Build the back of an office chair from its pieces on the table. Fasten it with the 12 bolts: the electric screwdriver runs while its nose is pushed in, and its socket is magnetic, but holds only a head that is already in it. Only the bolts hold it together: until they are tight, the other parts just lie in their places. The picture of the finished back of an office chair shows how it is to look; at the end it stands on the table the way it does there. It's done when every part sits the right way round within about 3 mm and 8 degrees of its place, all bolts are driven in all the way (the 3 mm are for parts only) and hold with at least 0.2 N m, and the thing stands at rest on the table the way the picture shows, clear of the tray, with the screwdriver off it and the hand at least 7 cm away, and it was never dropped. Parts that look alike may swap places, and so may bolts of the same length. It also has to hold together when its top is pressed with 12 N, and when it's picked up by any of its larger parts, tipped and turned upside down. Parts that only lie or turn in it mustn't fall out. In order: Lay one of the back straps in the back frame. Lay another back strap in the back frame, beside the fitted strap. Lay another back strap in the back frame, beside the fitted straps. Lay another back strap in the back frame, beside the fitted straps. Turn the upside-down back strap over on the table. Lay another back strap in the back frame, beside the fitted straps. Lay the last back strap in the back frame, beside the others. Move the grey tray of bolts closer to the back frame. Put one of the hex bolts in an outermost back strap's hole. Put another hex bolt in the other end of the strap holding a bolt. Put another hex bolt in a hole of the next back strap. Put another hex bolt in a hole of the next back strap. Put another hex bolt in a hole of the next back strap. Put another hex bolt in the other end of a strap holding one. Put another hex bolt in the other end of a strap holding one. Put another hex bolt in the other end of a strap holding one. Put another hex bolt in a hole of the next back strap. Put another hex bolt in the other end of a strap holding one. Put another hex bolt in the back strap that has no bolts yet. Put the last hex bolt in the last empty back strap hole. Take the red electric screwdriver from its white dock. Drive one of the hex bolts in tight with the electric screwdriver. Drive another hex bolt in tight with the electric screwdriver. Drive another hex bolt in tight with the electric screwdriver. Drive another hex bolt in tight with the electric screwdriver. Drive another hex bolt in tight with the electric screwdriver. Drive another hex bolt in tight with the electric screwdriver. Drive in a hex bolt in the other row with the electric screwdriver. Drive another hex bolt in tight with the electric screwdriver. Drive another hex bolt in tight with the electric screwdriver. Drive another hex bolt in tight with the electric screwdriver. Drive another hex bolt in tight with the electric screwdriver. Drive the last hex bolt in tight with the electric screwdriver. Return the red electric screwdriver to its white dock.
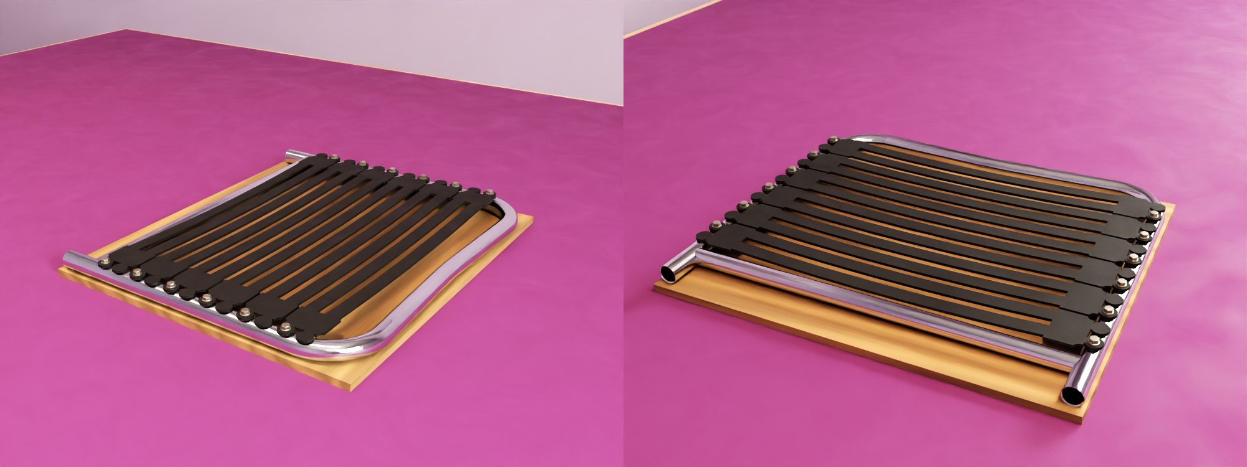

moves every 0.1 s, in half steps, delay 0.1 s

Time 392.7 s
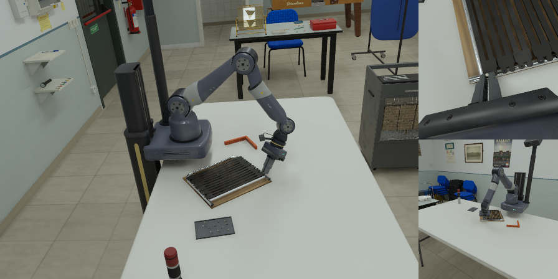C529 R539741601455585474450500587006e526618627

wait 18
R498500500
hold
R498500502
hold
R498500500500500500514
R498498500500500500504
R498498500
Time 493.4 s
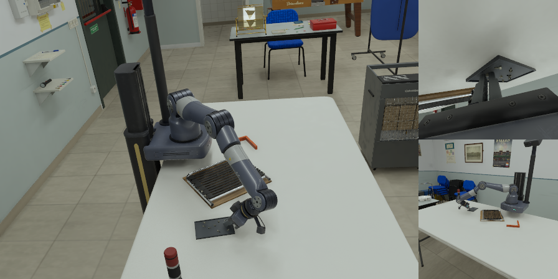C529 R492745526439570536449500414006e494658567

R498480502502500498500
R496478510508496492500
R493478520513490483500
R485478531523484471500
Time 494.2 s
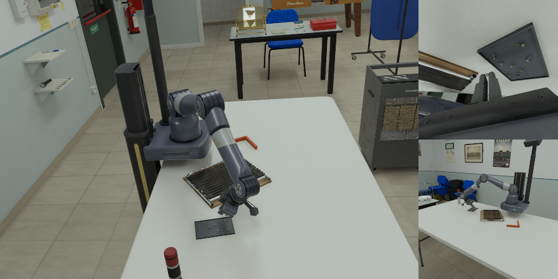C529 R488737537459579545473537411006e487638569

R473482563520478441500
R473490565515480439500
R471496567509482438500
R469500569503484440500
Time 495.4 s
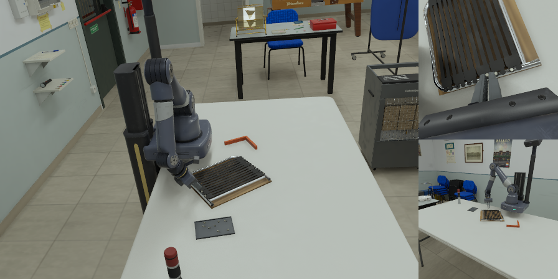C529 R465737578544585530547507412006e443605580

R491510514490496496500
R496506506
hold
hold
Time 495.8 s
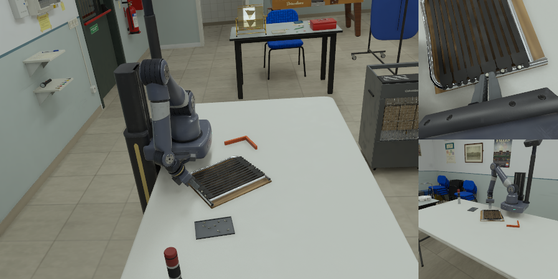C529 R463739581546585525549500413006e439606580

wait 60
R500500502
R498502502
R498504504
R498504504
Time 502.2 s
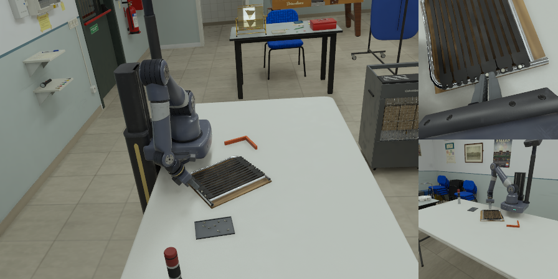C529 R463739581546585526549500413006e439606580

R500504502
hold
R502502502
R502502502
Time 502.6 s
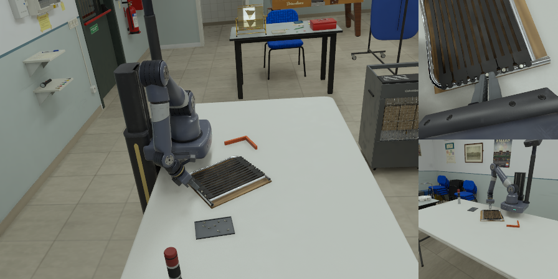C529 R463740581546585526549500413006e439607579

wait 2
R500500500
R500502500
R500502502
hold
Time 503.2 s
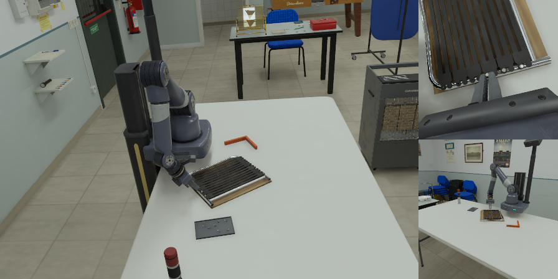C529 R463741581546585526549500413006e439607579

R502500502
hold
R500500500
hold
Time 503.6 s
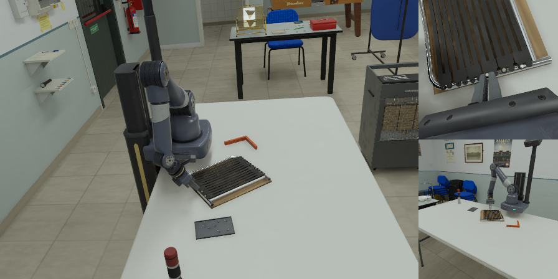C529 R463741581546585526549500413006e439607579

hold
hold
hold
R500502500
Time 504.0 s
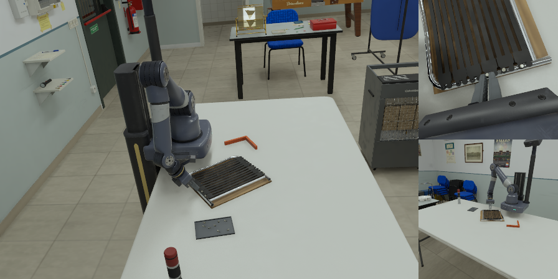C529 R463741581546585526549500413006e439607579

hold
R502502502
hold
R500502502
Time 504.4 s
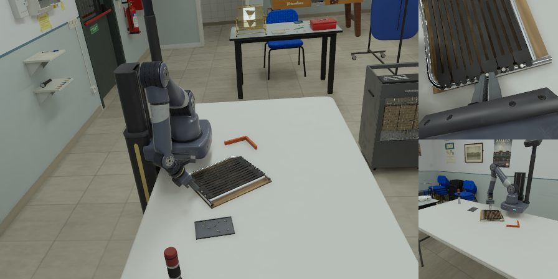C529 R463741581546585526549500413006e438608579

hold
hold
R502502500
hold
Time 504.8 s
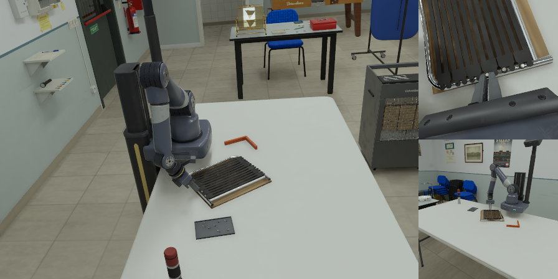C529 R463742581546585526549500413006e438608578

hold
hold
hold
hold
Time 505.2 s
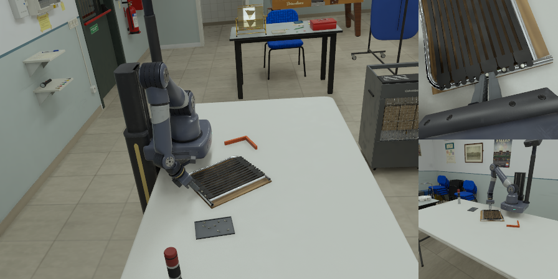C529 R463742581546585526549500413006e438608578

hold
hold
hold
hold
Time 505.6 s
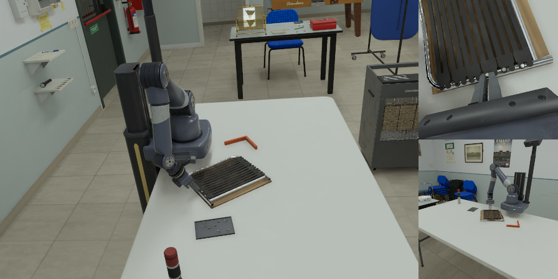C529 R463742581546585526549500413006e438608578

hold
hold
hold
hold
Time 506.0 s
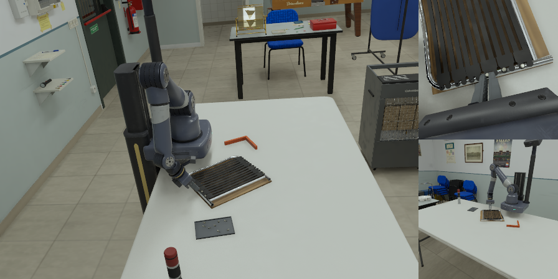C529 R463742581546585526549500413006e438608578

hold
hold
hold
hold
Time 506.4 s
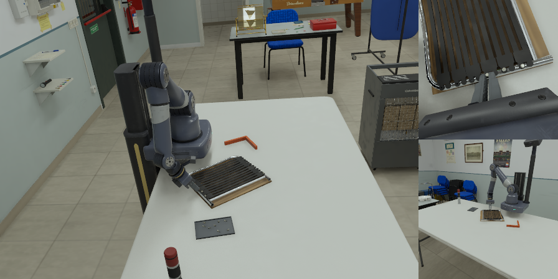C529 R463742581546585526549500413006e438608578

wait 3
R500498502500500500514
R500498502500500500504
hold
R500496500
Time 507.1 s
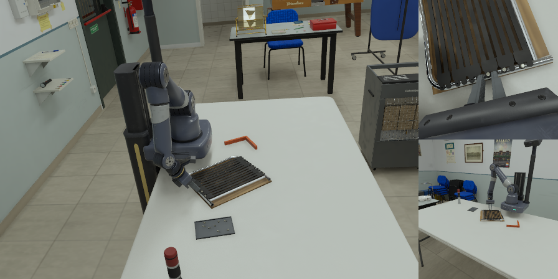C529 R463742581546585526549500413014e438608578

R500492500
R502490500
R502488500
R502488498
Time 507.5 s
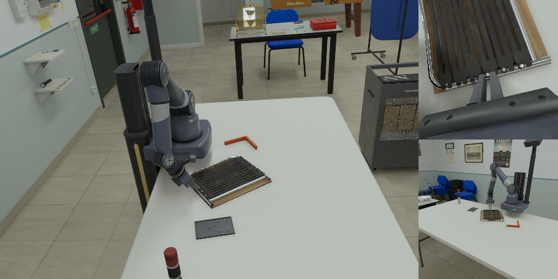C529 R463740581546585526549500413010e439607579

R504492498
hold
hold
hold
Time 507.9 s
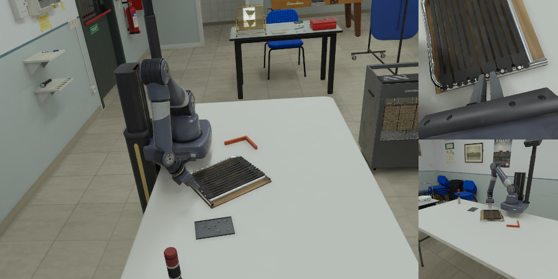C529 R464739581546585526549500413010e439606580

hold
hold
hold
hold
